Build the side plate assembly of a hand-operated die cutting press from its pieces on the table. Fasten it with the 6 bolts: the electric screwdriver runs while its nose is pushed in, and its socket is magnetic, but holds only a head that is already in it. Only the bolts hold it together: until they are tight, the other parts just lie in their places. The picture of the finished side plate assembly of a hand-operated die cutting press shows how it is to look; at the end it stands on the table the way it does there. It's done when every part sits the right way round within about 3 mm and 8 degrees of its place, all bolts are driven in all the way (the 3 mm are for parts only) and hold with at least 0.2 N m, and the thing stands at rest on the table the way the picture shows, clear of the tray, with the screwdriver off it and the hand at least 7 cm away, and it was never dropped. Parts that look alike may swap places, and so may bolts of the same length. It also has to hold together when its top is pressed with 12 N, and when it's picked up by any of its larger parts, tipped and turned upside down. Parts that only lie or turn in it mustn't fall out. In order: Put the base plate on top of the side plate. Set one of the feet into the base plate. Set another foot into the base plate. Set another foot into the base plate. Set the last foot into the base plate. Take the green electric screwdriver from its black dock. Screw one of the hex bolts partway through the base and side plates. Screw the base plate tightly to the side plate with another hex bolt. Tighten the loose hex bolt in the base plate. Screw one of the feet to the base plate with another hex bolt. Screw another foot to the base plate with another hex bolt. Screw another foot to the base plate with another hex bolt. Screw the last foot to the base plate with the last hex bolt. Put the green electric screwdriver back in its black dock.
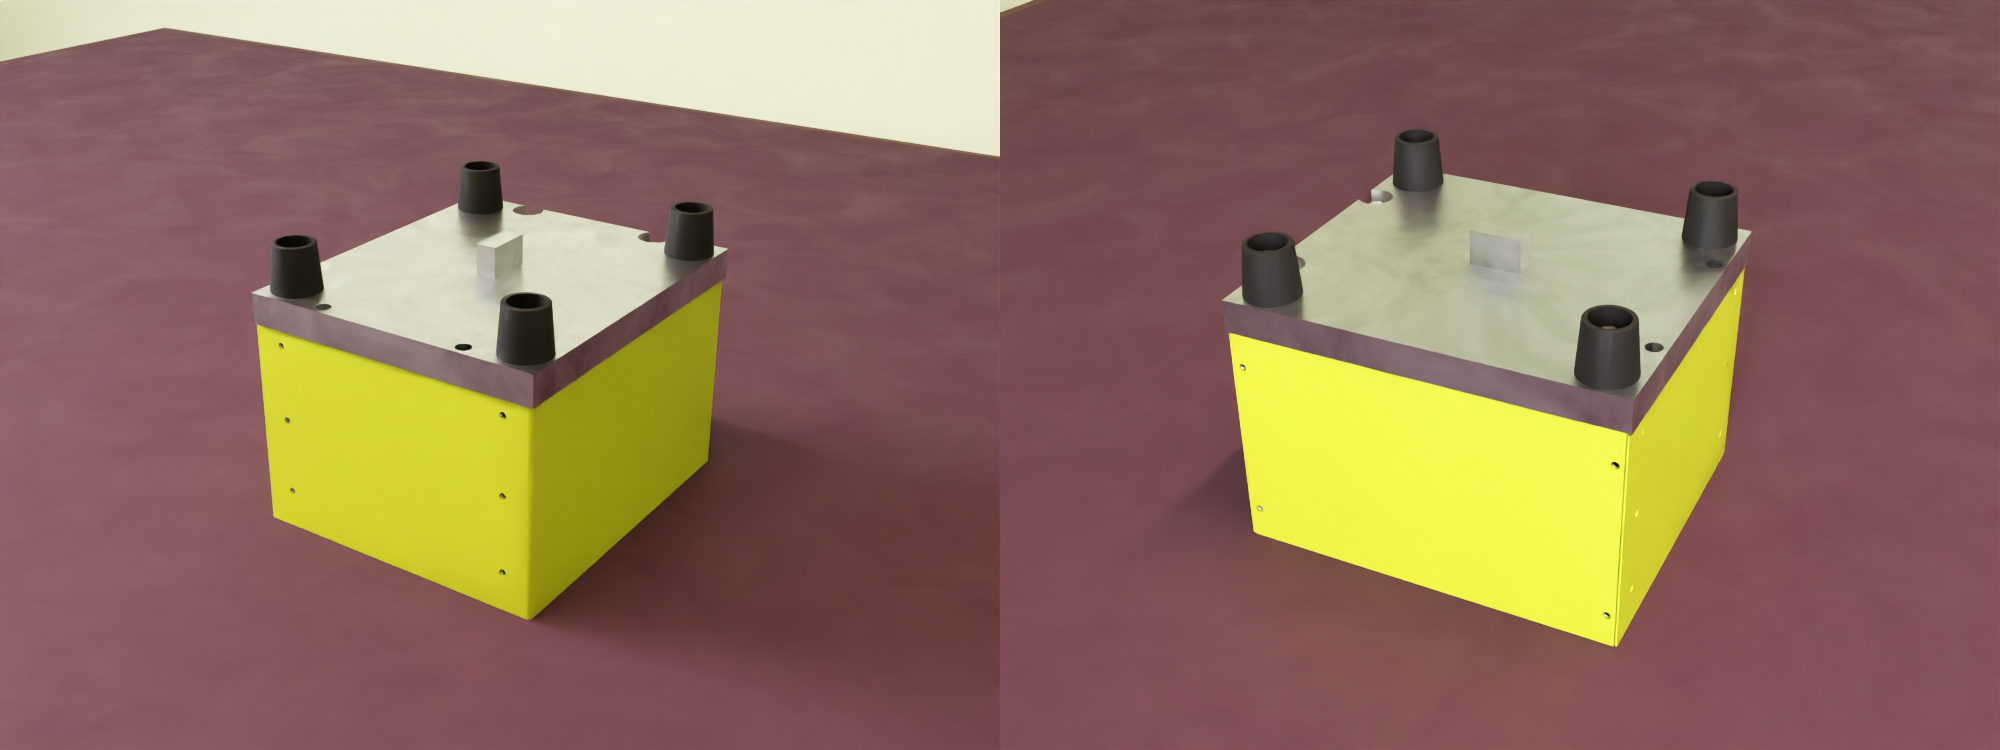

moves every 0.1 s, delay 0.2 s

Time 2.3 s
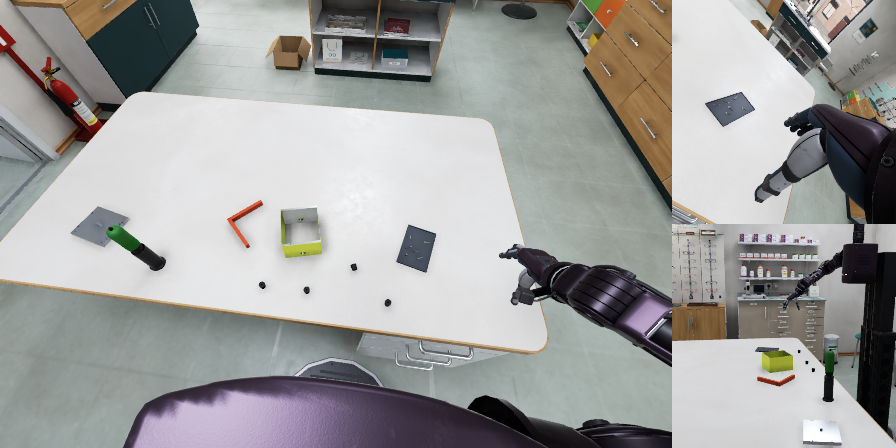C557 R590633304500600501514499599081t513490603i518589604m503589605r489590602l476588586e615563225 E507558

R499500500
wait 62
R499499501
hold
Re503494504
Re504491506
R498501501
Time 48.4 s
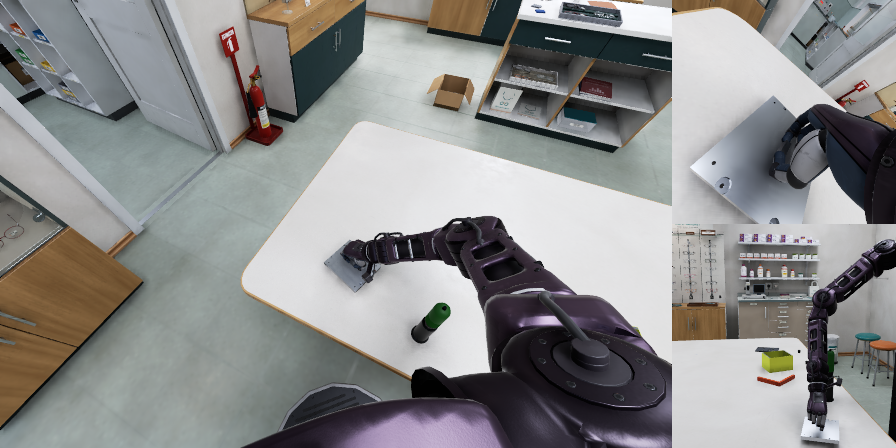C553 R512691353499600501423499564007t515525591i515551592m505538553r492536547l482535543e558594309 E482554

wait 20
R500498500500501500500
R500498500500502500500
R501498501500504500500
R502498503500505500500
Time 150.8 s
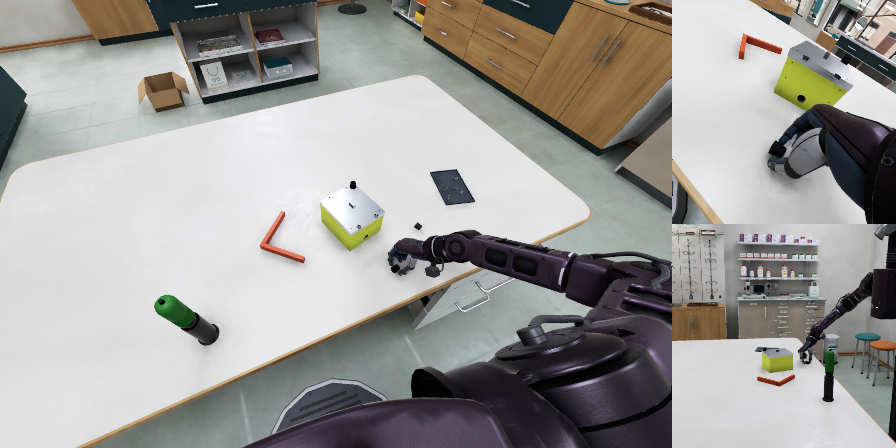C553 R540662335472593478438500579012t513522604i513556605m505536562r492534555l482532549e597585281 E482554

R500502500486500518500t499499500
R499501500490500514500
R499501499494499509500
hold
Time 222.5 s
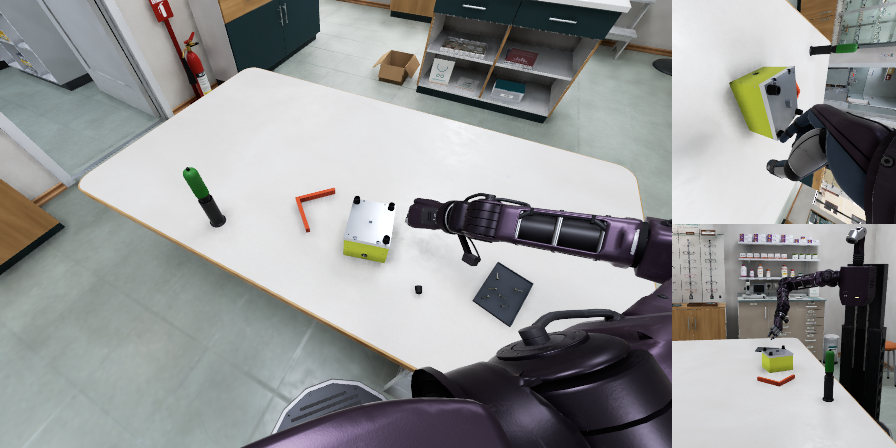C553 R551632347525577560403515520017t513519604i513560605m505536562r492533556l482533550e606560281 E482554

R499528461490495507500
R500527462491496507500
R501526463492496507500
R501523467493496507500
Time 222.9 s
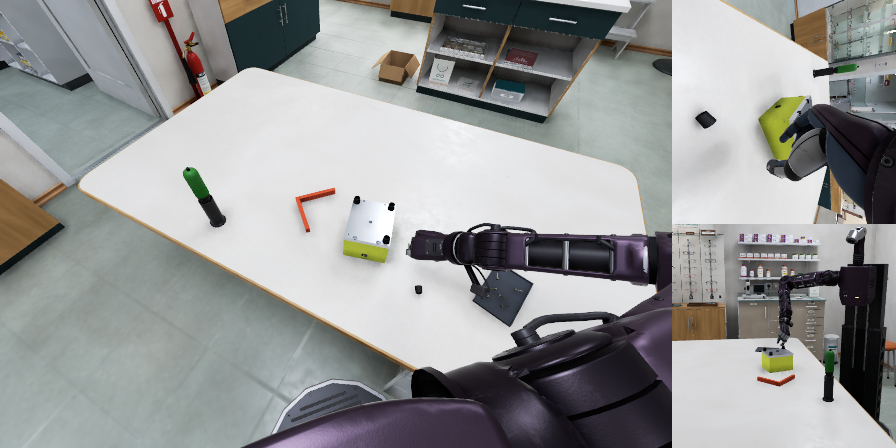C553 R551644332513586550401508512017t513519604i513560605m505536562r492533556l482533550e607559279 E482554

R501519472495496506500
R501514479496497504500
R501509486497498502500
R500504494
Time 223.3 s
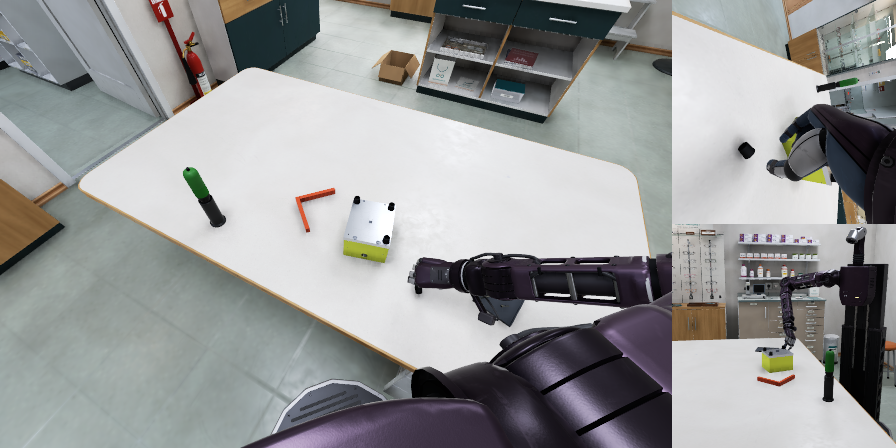C553 R551652320503590543400500507017t513519604i513560605m505536562r492533556l482533550e608562275 E482554

hold
R499500500
hold
hold
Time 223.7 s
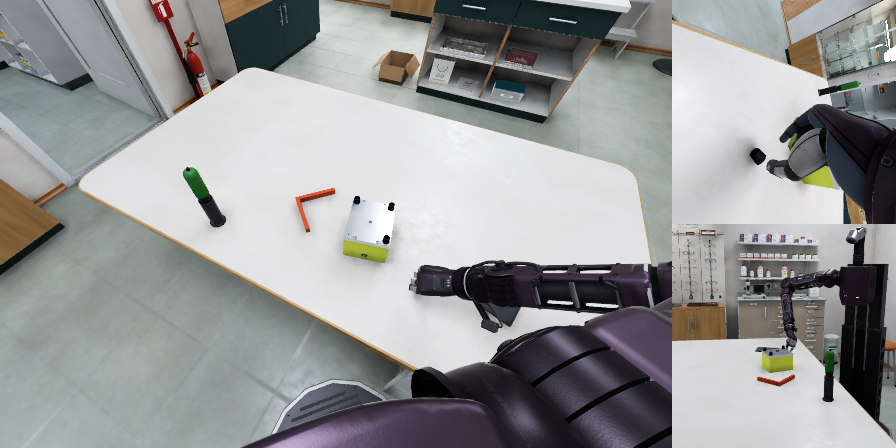C553 R551653318502591542400500506017t513519604i513560605m505536562r492533556l482533550e608562275 E482554

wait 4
R499501500500500501500
hold
R500502500
R500502501
R500503500
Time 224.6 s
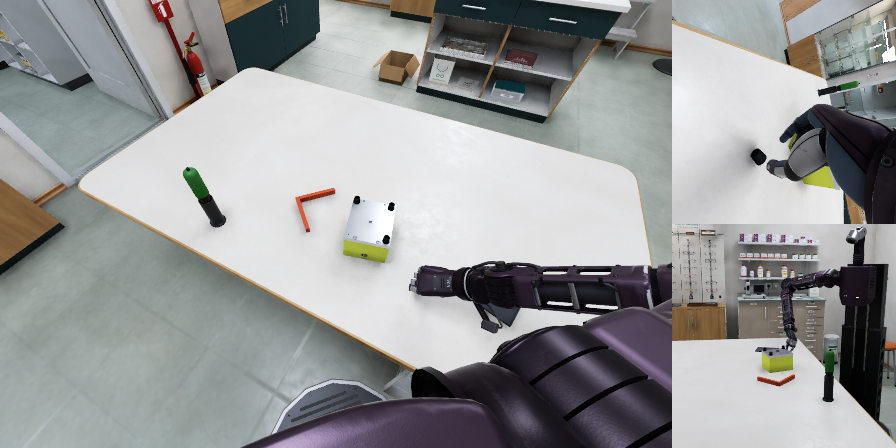C553 R551654318501591542400499506017t513519604i513560605m505536562r492533556l482533550e608563274 E482554

R500502500
R500502500
R499501500
hold
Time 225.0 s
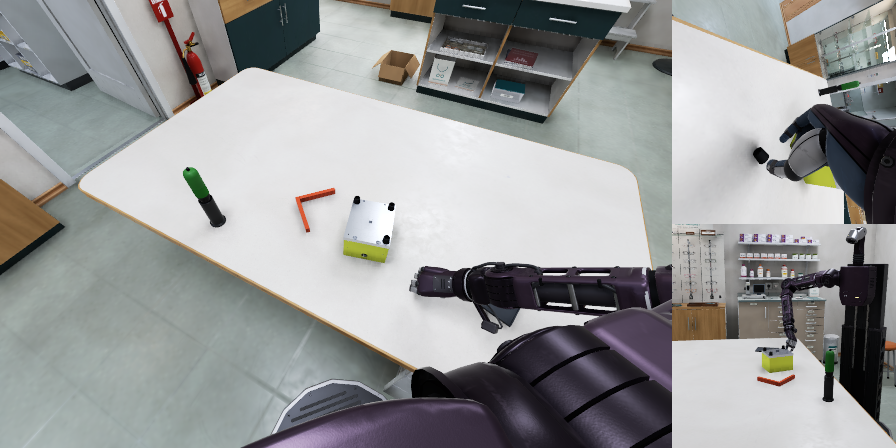C553 R552655318501591542400499506017t513519604i513560605m505536562r492533556l482533550e608564274 E482554

hold
hold
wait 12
R499500500501500500500
R498502500503500500500
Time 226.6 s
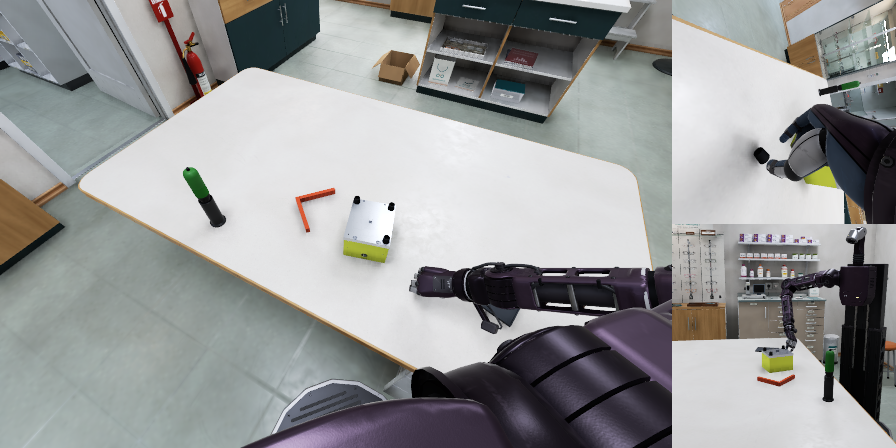C553 R552655318501591542400499506017t513519604i513560605m505536562r492533556l482533550e608564274 E482554

R498504499507500500500
R499506498512501499500
R500509497517501498500
R500511496521501498500
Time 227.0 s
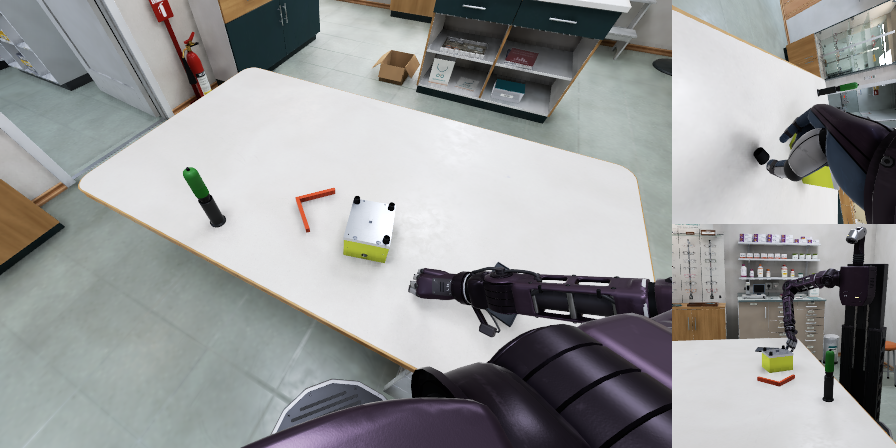C553 R551656318502587550400498506017t513519604i513560605m505536562r492533556l482533550e608569267 E482554

R500513497522501498500
R500513498519500498500
R500512501515500498500
R499510504510500499500
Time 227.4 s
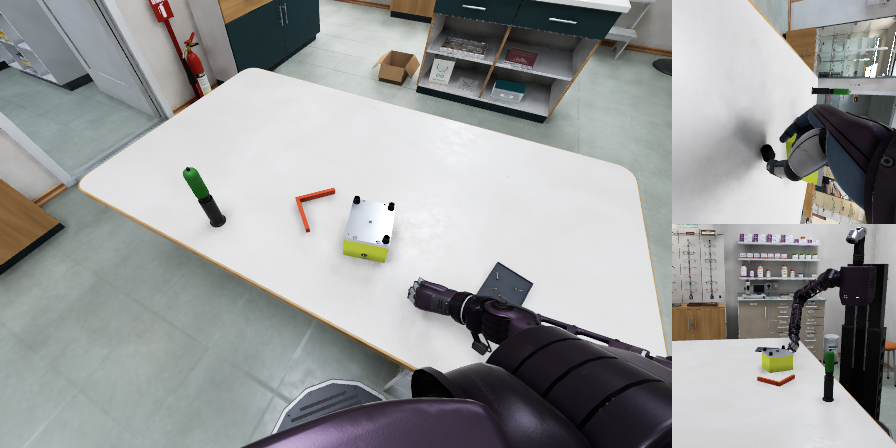C553 R552660318504569572400499507017t513519604i513560605m505536562r492533556l482533550e603587245 E482554

R499508505506500500500
R499506505
R499504504
R499503502
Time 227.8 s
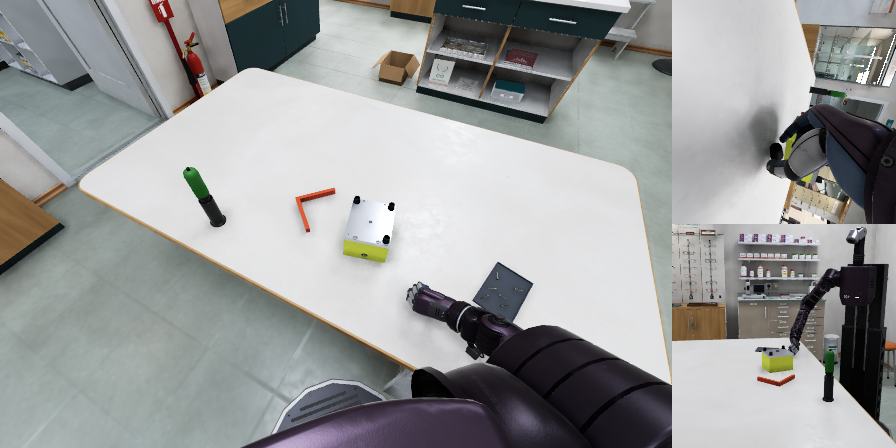C553 R552664320504562579400499506017t513519604i513560605m505536562r492533556l482533550e597594238 E482554

hold
hold
Rt500499500
hold
hold
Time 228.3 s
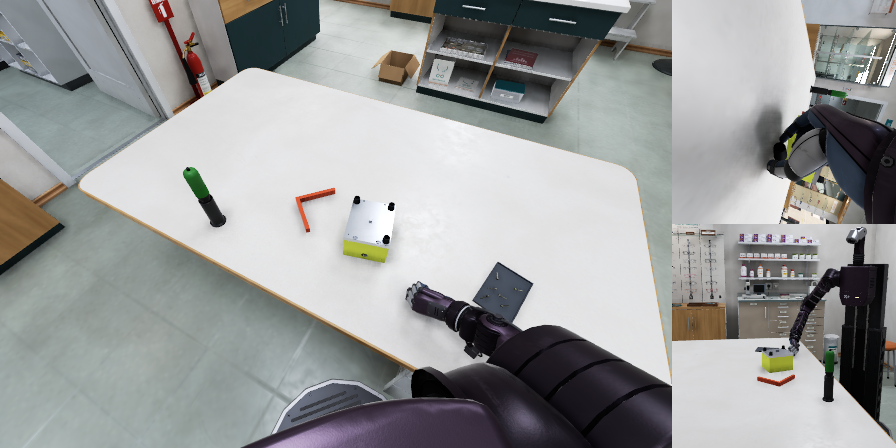C553 R552664320504562579400499506018t512518604i513560605m505536562r492533556l482533550e597595239 E482554

Ri499501500
Rt500505500i499495500
Ri500495500
Ri500494500
Rt500504500i500494500
Rt500504500i500494500
Rt500504500i501494500
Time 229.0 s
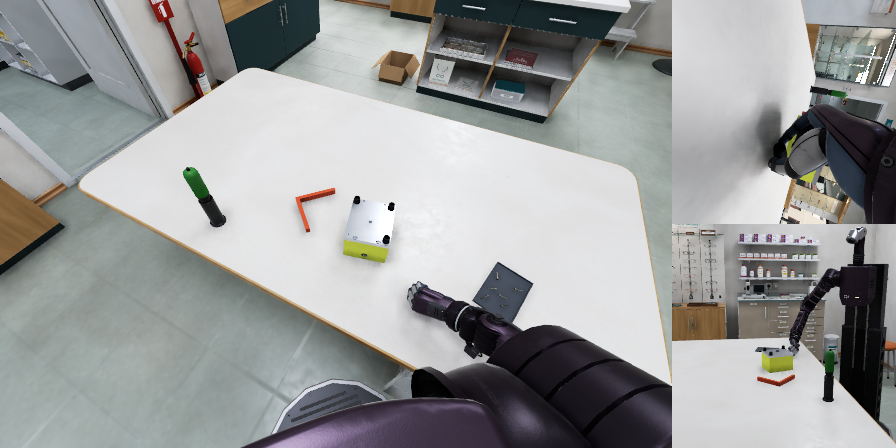C553 R552664320504562579400499506009t512523604i513554606m505536562r492533556l482533550e597595239 E482554

Rt501500500i500497499
Rt501505499i501493498m500500499r500501499l501500499
Rt501508498i502492497m500500497r500500497l501500498
Ri501493498
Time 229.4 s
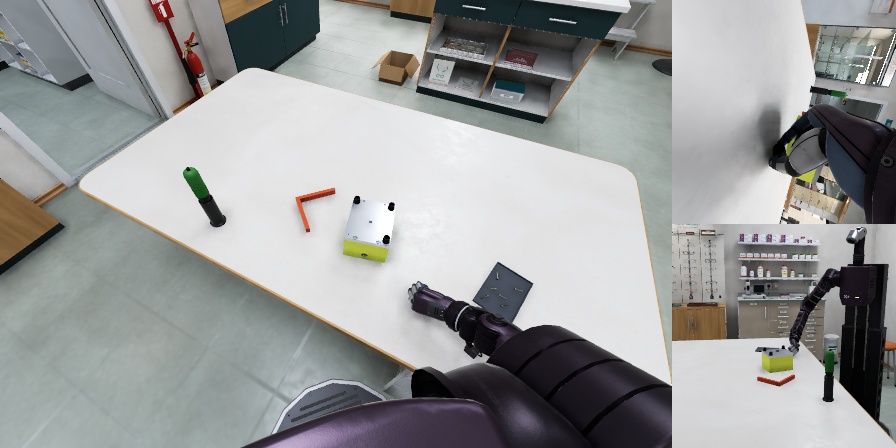C553 R552664320504562579400499506007t512524605i513550606m505536562r492534556l482533550e597595239 E482554

Rt501510498i501492498m500500497r500500497l500500498
Rt501509498m500500497l500500498
Rt501508498r500500498l500500498
Rm500500497r500500498l500500498
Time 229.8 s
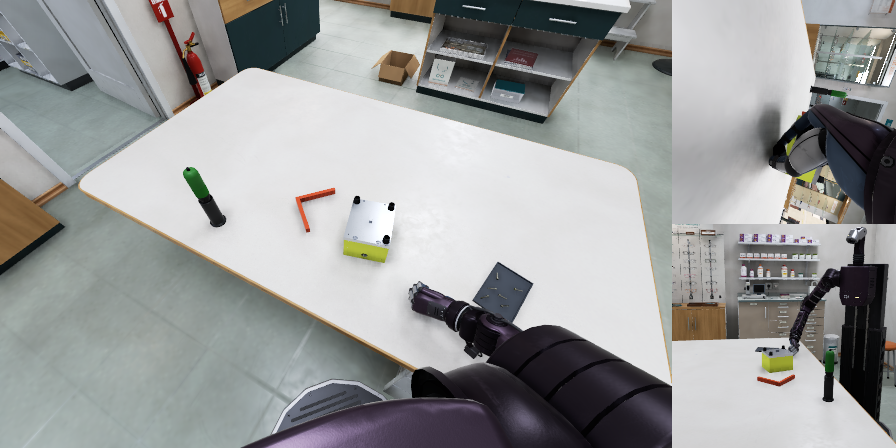C553 R552664320504562579400499506006t513525605i513550606m505536558r492534552l482533547e597595239 E482554

Rr500500498
Rm500500498l500501499
Rm500501498r499501499l500501499
hold
Rr500501499l500501499
Rr500501499
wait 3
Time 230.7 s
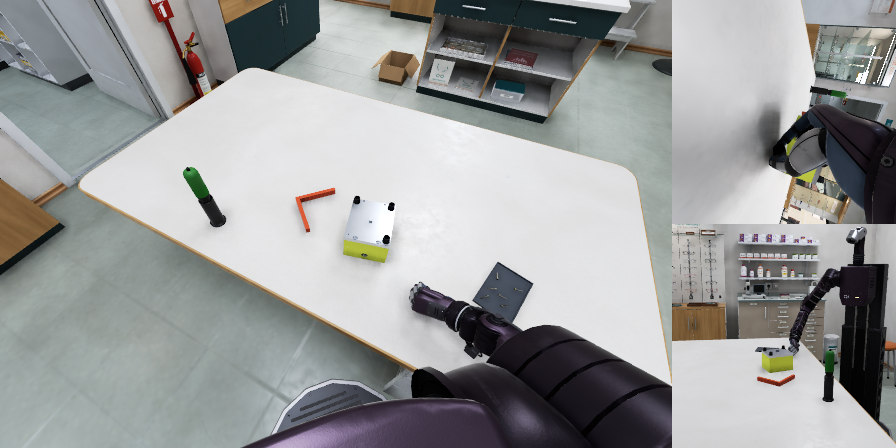C553 R552664320504562579400499506006t513525605i513550606m505538554r492535548l482535544e597595239 E482554

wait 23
R499500501498500500500
R499498501495500500500
R499497502490500501500
R498496503483500501500
R498495503479500501500
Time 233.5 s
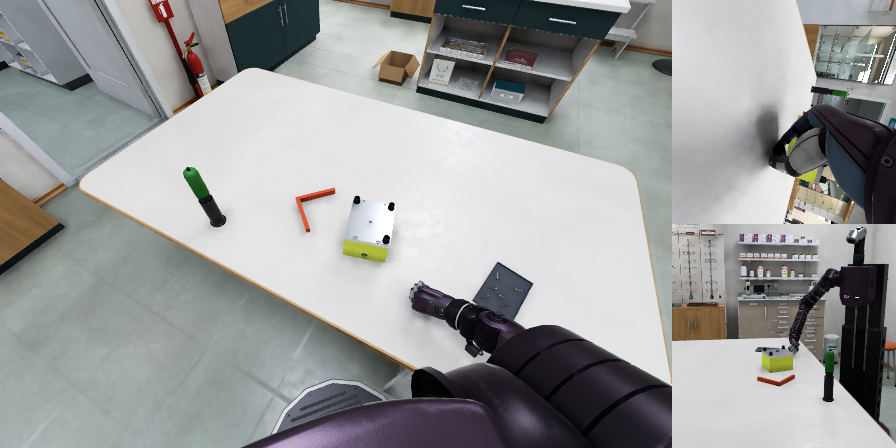C553 R552664320504567574400499506006t513525605i513550606m505538554r492535548l482535544e600591244 E482554

R499495503480500501500t501509498
R499496502482500501500
R499497502483500501500
R500497502484500500500
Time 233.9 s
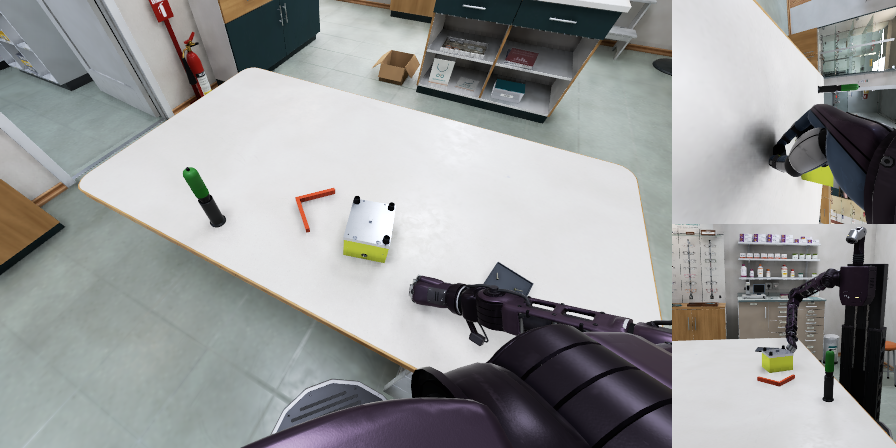C553 R551663320503584554400499507006t513525605i513550606m505538554r492535548l482535544e606577265 E482554

R501497502487500500500
R500498501488500501500
R500498500489500501500
R500498501490499501500
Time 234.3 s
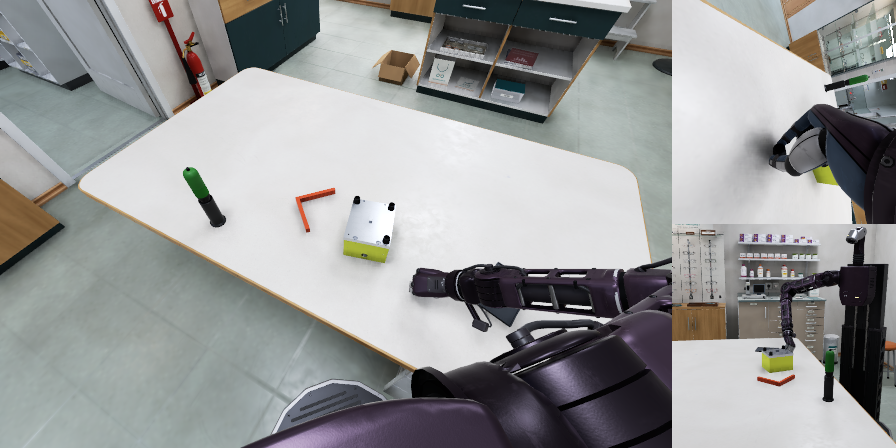C553 R552662321502593537400499507006t513525605i513550606m505538554r492535548l482535544e605568279 E482554

R500499501490499500500e495492515
R499499501489500500500
R500499502483500501500
R500498504474500502500
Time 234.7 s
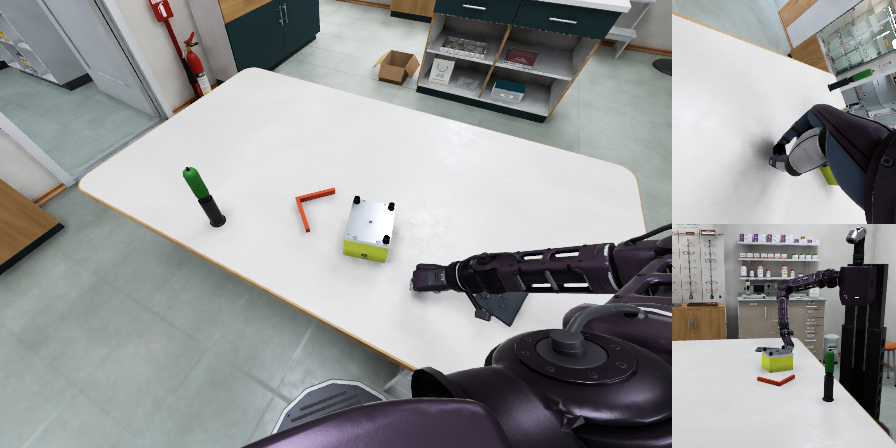C553 R552662321501597523400500507006t513526605i513550606m505538554r492535548l482535544e603565286 E482554

R500499506468500502500
R500499506465500501500
R499498505465500501500
R499497505466500502500
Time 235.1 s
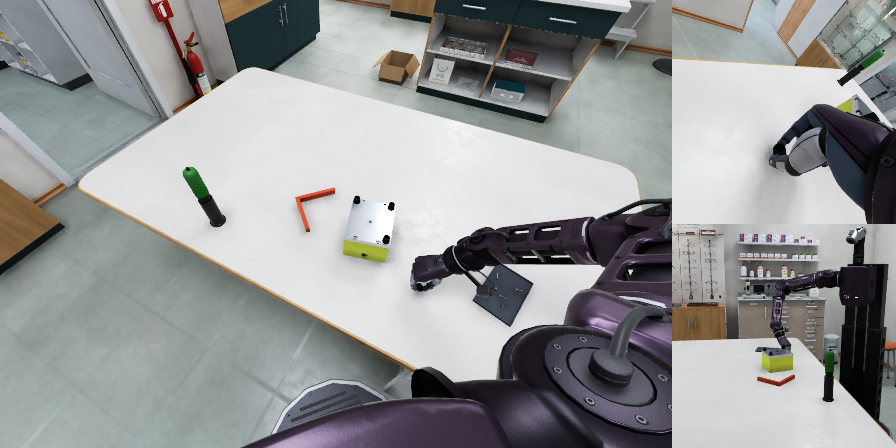C553 R552662321498599483400500507006t513526605i513550606m505538554r492535548l482535544e596566296 E482554

R499494505470501502500
R498490506473501502500
R498484507480502501500
R498478509486504501500
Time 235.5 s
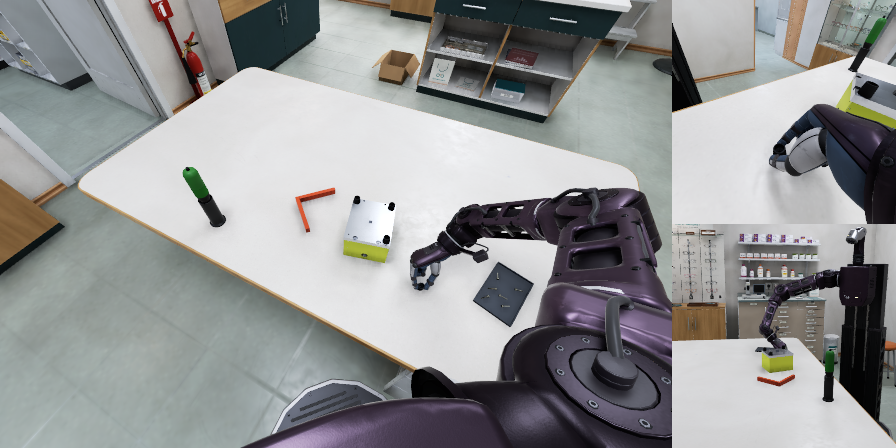C553 R552659322495583444400500508006t513526605i513550606m505538554r492535548l482535544e584574305 E482554

R499472510492505501500
R499468512496506501500
R499467514499507500500
R499467516500509500500
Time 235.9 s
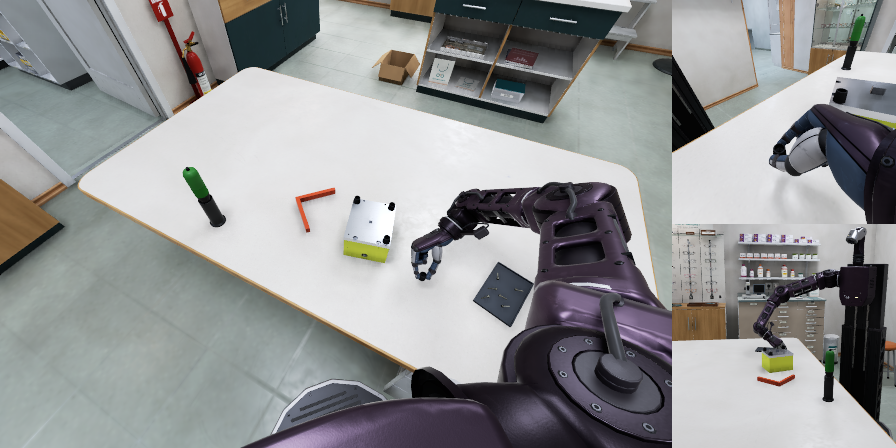C553 R552648326490574433401500514006t513526605i513550606m505538554r492535548l482535544e583571307 E482554

R499468519500511500500
R499471522500512500500
R498475526500514500500
R496480529500517500500
